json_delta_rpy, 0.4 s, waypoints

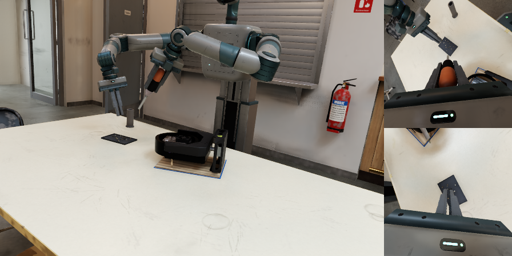R 641 -213 133, -7 32 -95, 87 -44 -21, 7. L 645 -7 289, 2 -54 -84, -81 48 -33, 35. Base. Camera 1597 917 475, -78 -57 -26, -60 79 8

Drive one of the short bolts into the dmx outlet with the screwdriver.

{"right": {"position": {"x": -5.2, "y": -8.0, "z": -44.1}, "rotation": {"roll": -14.2, "pitch": 7.9, "yaw": -29.7}, "grip": 0.07}, "left": {"position": {"x": -5.9, "y": 119.5, "z": 20.7}, "rotation": {"roll": 12.4, "pitch": 9.7, "yaw": 21.6}, "grip": 0.20}}
